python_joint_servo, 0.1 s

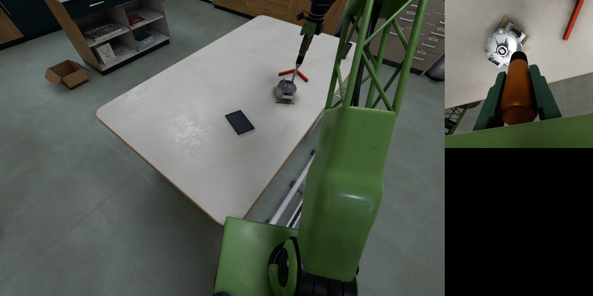R joints 2 43 76 0 61 -59, 989 -27 242, 1 1 -100, 84 -54 0, 32. Torso joints 574. Base. Head 10 55. Camera 11 207 725, 57 10 -82, 17 -98 0
arm.servo_j([0.028, 0.748, 1.333, 0.002, 1.062, -1.034])
arm.gripper.move(0.032)
torso.move(0.574)
base.move(0.000, 0.000, 0.000)
head.move(0.174, 0.959)

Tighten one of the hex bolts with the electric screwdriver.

arm.servo_j([0.029, 0.748, 1.330, 0.004, 1.066, -1.036])
arm.gripper.move(0.000)
